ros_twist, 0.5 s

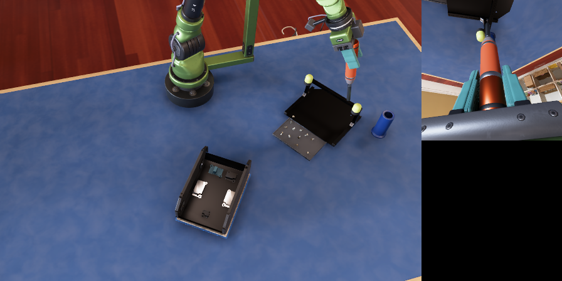R 249 427 274, 30 44 -85, -82 58 1, 35. Camera 962 -178 1086, -55 15 -82, 26 97 0

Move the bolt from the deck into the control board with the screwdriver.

twist: {linear: {x: -0.038, y: -0.187, z: -0.059}, angular: {x: -0.19, y: 0.12, z: 0.00}}
gripper: {position: 0.000}
